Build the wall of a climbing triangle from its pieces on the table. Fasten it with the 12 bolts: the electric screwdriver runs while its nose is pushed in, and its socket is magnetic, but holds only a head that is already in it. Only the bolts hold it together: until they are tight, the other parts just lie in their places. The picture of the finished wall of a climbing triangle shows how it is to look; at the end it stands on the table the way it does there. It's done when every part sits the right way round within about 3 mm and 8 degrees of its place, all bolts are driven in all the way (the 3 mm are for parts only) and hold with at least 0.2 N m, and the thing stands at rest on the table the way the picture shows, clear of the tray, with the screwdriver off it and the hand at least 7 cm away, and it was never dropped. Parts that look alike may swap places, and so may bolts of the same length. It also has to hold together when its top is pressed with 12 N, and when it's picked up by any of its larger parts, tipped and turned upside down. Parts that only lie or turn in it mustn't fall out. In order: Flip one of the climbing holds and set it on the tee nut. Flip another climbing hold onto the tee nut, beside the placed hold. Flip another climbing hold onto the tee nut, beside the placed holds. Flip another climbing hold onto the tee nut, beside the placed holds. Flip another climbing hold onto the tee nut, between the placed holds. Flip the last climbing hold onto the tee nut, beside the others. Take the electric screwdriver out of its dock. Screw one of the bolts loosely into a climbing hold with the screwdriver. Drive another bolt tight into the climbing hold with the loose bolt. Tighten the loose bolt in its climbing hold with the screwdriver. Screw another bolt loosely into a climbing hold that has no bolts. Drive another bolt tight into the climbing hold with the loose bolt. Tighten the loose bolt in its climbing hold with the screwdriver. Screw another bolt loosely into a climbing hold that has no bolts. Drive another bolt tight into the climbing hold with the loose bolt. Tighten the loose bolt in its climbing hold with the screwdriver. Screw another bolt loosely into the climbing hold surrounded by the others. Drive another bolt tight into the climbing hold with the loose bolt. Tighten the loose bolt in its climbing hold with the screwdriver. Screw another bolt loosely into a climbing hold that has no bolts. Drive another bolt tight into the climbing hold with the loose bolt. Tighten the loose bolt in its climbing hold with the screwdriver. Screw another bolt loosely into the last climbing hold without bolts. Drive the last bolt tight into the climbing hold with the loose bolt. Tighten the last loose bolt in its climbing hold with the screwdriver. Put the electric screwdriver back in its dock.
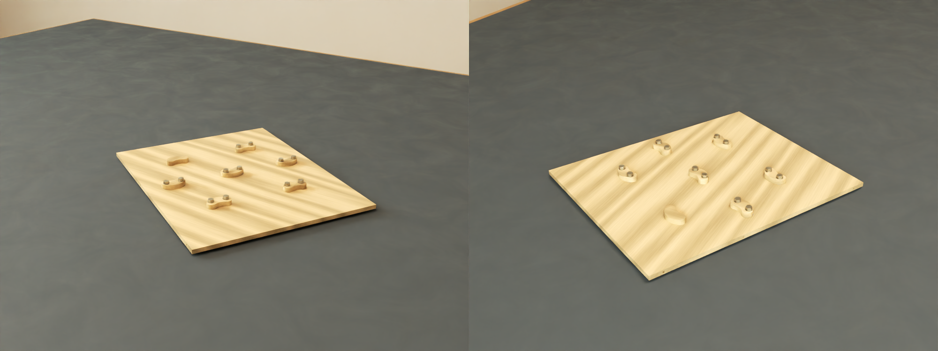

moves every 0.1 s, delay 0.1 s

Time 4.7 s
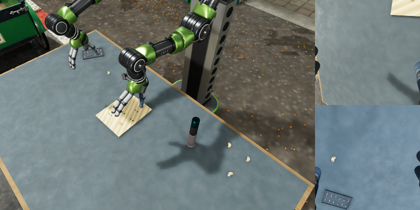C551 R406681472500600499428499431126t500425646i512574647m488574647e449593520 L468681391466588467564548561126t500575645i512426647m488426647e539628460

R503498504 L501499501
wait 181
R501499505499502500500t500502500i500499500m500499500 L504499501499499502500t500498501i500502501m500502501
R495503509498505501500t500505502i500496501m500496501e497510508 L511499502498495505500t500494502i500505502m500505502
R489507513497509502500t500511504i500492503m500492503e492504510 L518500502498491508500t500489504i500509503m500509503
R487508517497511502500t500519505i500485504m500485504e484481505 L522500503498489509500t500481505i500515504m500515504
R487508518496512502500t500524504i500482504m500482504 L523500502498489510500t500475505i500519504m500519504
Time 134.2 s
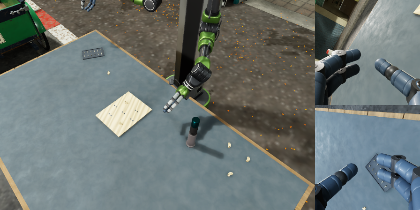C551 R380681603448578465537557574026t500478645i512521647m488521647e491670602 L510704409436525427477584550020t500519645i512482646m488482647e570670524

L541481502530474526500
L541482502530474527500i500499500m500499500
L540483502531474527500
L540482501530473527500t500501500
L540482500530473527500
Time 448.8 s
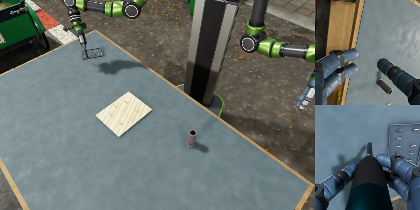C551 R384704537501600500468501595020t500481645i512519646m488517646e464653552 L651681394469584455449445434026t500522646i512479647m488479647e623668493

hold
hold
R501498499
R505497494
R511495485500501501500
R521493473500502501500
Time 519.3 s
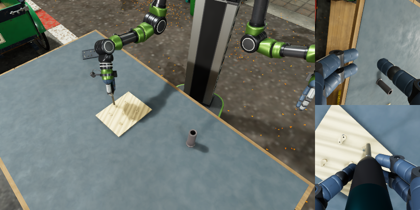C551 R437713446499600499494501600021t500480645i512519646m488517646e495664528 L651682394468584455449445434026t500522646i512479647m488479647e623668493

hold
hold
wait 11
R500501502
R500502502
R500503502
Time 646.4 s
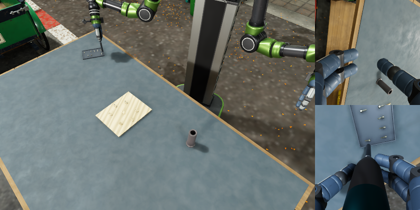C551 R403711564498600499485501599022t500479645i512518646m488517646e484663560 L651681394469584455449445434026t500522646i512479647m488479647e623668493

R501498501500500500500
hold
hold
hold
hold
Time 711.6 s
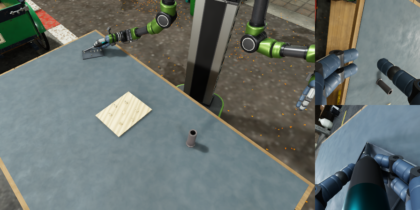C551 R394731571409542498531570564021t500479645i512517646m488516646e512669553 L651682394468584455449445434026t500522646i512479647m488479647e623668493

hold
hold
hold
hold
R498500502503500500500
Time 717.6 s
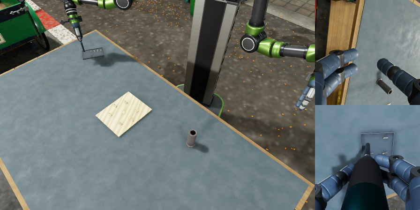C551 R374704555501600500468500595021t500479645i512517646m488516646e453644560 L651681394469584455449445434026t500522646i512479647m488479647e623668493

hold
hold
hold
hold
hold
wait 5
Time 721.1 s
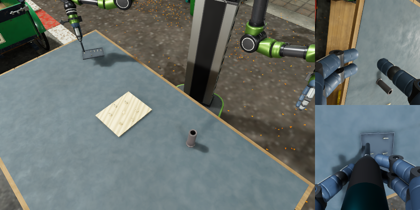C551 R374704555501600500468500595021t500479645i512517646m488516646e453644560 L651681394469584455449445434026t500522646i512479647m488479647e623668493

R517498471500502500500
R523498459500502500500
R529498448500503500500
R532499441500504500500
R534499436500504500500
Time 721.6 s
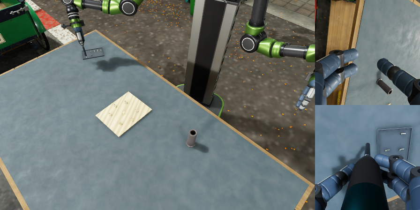C551 R380704541500600500471500596021t500479645i512517646m488516646e460650555 L651681394469584455449445434026t500522646i512479647m488479647e623668493

R534499434500504500500
R535498434499504500500
R536499436499504500500
R536498436499504500500
R536498435499504500500
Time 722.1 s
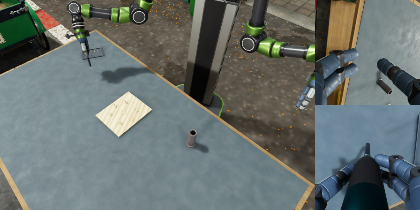C551 R393704516500600500476500597021t500479645i512517646m488516646e472658546 L651681394469584455449445434026t500522646i512479647m488479647e623668493

R536498434499504500500
R536499434499504500500
R536499434499504500500
R536498435499504500500
R535498435499504500500
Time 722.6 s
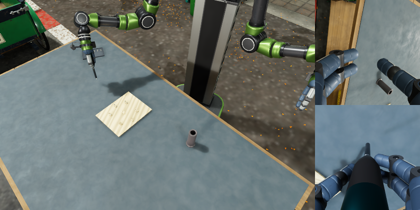C551 R406705490500600500481500598021t500479645i512517646m488516646e482662539 L651681394469584455449445434026t500522646i512479647m488479647e623668493

R535498436499504500500
R534499436500504500500
R533499436500504500500
R532498435499504500500
R532498434499504500500
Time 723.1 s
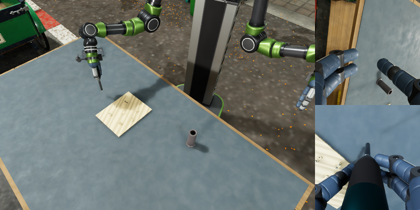C551 R419705465501600500487500599021t500479645i512517646m488516646e486662532 L651682394469584455449445434026t500522646i512479647m488479647e623668493

R533498434499504500500
R534498434499504500500
R533499439
R530500445499503500500
R524503459
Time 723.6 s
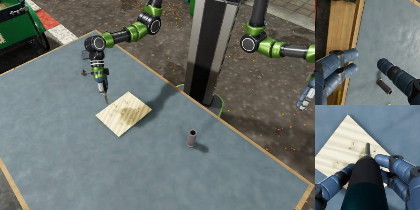C551 R431705439501600500491500600021t500479645i512517646m488515646e487660521 L651682394469584455449445433026t500522646i512479647m488479647e623668493

R517504472499502501500
R510503486
R505501494
hold
hold
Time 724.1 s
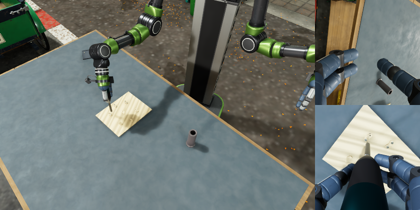C551 R436706430500600500493500600021t500479645i512517646m488515646e488658516 L651682394468584455449445434026t500522646i512479647m488479647e623668493

hold
hold
hold
hold
hold
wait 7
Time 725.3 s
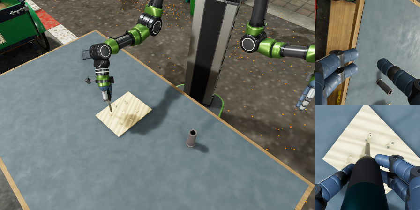C551 R436707430500600499493501600021t500479645i512517646m488515646e489658516 L651682394468584455449445434026t500522646i512479647m488479647e623668493

hold
hold
hold
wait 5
R497500502
R494501504
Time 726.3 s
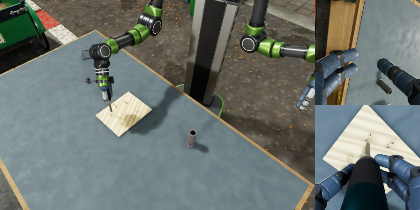C551 R436707430500600499493501600021t500479645i512517646m488515646e489658516 L651682394468584455449445434026t500522646i512479647m488479647e623668493

R491503505
R490504506
R490504505
R491503504
R493503503
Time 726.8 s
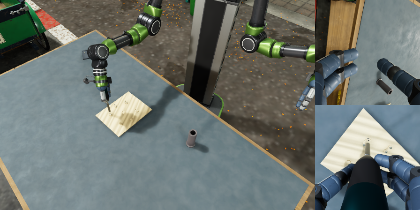C551 R433708431500600499493501600021t500479645i512517646m488515646e487658516 L651682394468584455449445434026t500522646i512479647m488479647e623668493

R496503502
hold
R502500501
R502499502
R501499503
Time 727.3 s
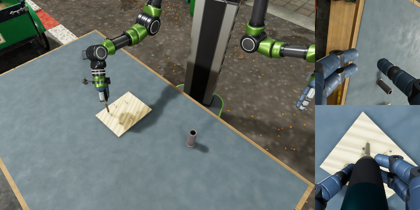C551 R431710431500600499493501600021t500479645i512517646m488515646e486657516 L651682394468584455449445434026t500522646i512479647m488479647e623668493

R499499502
R499499500
R500499499
R502499500
R502498502
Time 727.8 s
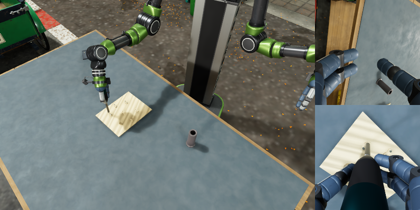C551 R431710431500600499493501600021t500479645i512517646m488515646e486657516 L651682394468584455449445434026t500522646i512479647m488479647e623668493

R501498503
R499498502
R498499500
R499499499
R502499499
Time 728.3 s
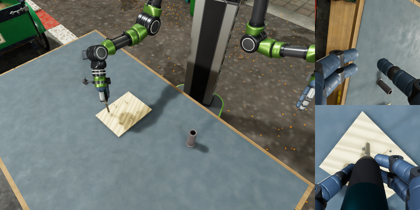C551 R431710431500600499493501600021t500479645i512517646m488515646e486657516 L651682394468584455449445434026t500522646i512479647m488479647e623668493

R502500501
R501501502
hold
hold
hold
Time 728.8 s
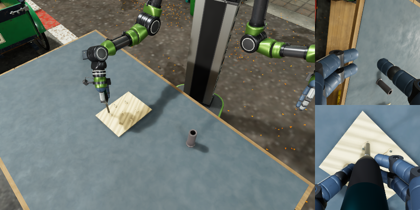C551 R432711431500600499493501600021t500479645i512517646m488515646e487657516 L651682394468584455449445434026t500522646i512479647m488479647e623668493

hold
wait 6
R500499501
R499500500
hold
R501500500
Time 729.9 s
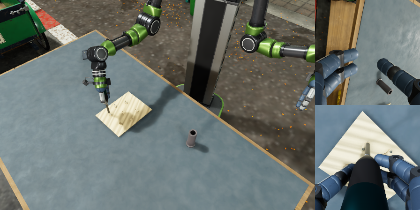C551 R431711431500600499493501600021t500479645i512517646m488515646e486657516 L651682394468584455449445434026t500522646i512479647m488479647e623668493

R502499502
R501498503
R500498503
R498499501
R499499499
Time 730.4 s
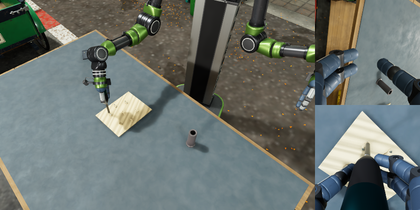C551 R432711432500600499493501600021t500479645i512517646m488515646e487657516 L651682394468584455449445434026t500522646i512479647m488479647e623668493

R501499499
R502499501
R502499504
R500499503
R498499501
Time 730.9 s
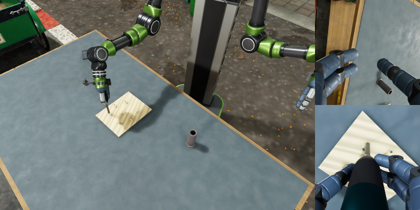C551 R432712431500600499493501600021t500479645i512517646m488515646e487657516 L651682394468584455449445434026t500522646i512479647m488479647e623668493

R499499499
R501499499
R502499501
R502499504
R501499504
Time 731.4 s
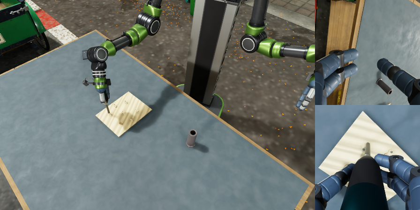C551 R432712431500600499493501600021t500479645i512517646m488515646e486657516 L651682394468584455449445434026t500522646i512479647m488479647e623668493

R500500502
R500500500t500520493
hold
hold
hold
hold
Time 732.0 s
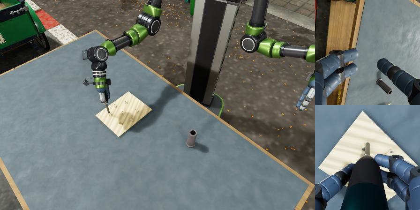C551 R432712431500600499493501600021t500479645i512517646m488515646e487657516 L651682394468584455449445434026t500522646i512479647m488479647e623668493

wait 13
R500500501
R500502501
R500503502
R501505502
R501506502
hold
hold
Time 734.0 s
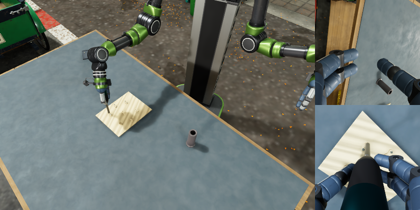C551 R432712431500600499494501600021t500479645i512517646m488515646e487657516 L651682394468584455449445434026t500522646i512479647m488479647e623668493

R500504501m500485494
hold
R500504501
hold
R500504502500500499500
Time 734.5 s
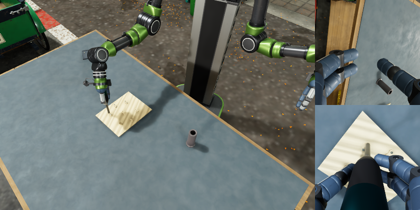C551 R432713431500600499494501600021t500479645i512517646m488515646e486657516 L651682394468584455449445434026t500522646i512479647m488479647e623668493

hold
R500504502
hold
hold
R501504502
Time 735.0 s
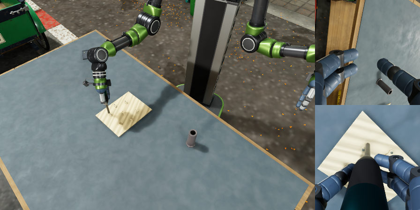C551 R431713431500600499494501600021t500479645i512517646m488515646e486657516 L651682394468584455449445434026t500522646i512479647m488479647e623668493

hold
hold
hold
hold
R501501501
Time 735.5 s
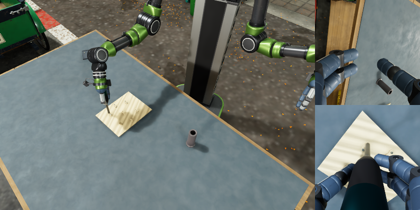C551 R432713431500600499494501600021t500479645i512517646m488515646e486657516 L651682394468584455449445434026t500522646i512479647m488479647e623668493

R501499501
hold
hold
hold
hold
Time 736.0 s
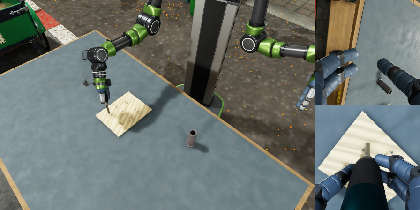C551 R432713431500600499494501600021t500479645i512517646m488515646e486657516 L651682394468584455449445434026t500522646i512479647m488479647e623668493

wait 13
R501500501
R501498501t500518494i500482492m500487495
Rt500514495i500484493m500490496
Rt500511497i500486494m500492497
R502499503t500510498i500488495m500494498
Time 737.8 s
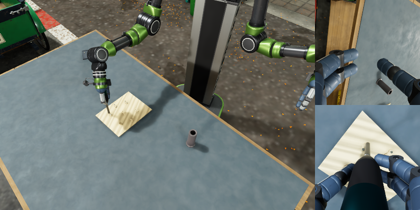C551 R432712431500600499494501600021t500478645i512517646m488515646e487657516 L651682394468584455449445434026t500522646i512479647m488479647e623668493

R503499506t500509498i500489496m500494498
R503499507t500508498i500490496m500495498
R503499507i500491497m500496499
Rt500507498i500492497m500497499
R501500503
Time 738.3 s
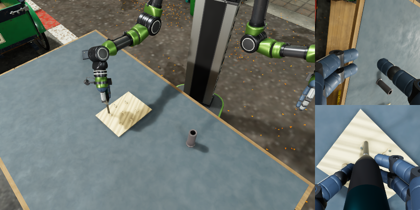C551 R433712433500600499493501600022t500477646i512518646m488516646e488658517 L651682394468584455449445434026t500522646i512479647m488479647e623668493

R500501501i500493497
R499503499t500505499i500495498m500498499
R499503499t500501500i500499500m500499500
Rt500499500i500501500m500501500
Rt500497500i500502500m500502500
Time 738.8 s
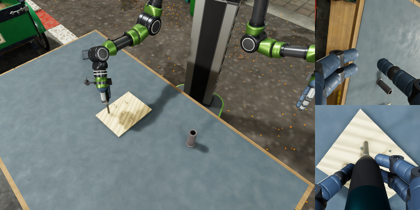C551 R432712433500600499494501600024t500477646i512518646m488517647e487658517 L651682394468584455449445434026t500522646i512479647m488479647e623668493

Rt500496500i500503500m500504500
Rt500496500i500505500m500506500
Rt500495500i500507500m500510500
Rt500498500i500506500m500508500
hold
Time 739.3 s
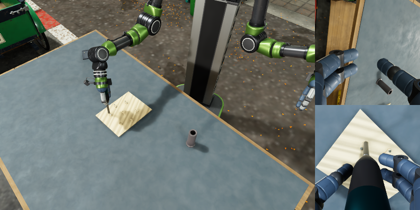C551 R432713433500600499494501600036t500471646i512525646m488524647e487658517 L651682394468584455449445434026t500522646i512479647m488479647e623668493

Ri500502500m500502500
R500502500
R498502498501500501500
R496502497
R496502497
hold
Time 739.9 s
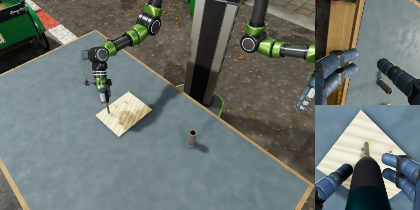C551 R432713432500600500494500600040t500471646i512527646m488528647e487658516 L651682394468584455449445434026t500522646i512479647m488479647e623668493

hold
hold
Rt500506500i500495500m500495500
hold
Rt500506500m500495500
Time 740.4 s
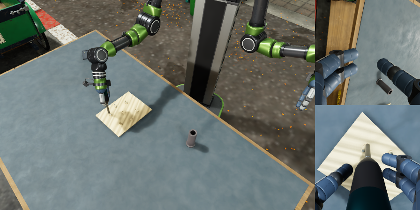C551 R431713431499600500494500600038t500472646i512527646m488527647e486657515 L651682394468584455449445434026t500522646i512479647m488479647e623668493

Rt500506500i500495500m500495500
Rt500501500i500495500m500495500
Rm500495500
Ri500495500m500499499
Rt500508498i500497499m500496499
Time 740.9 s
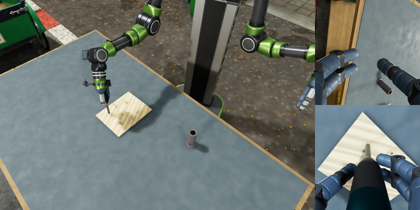C551 R431713431499600500494500600027t500476646i512519647m488521647e486657515 L651682394468584455449445434026t500522646i512479647m488479647e623668493

Rt500517494i500491497m500489496
Rt500525490i500485494m500482494
Rt500525489i500483493m500481493
R500505502
R500507502
R500508502
hold
R500506501
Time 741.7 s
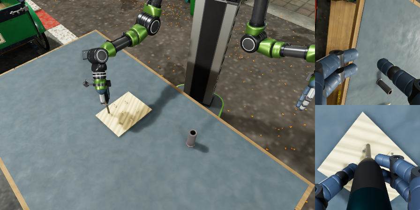C551 R431714431499600500493500600022t500480645i512518646m488519646e486657515 L652682394468584455449445434026t500522646i512479647m488479647e623668493

hold
R500506501
hold
R500506502
hold
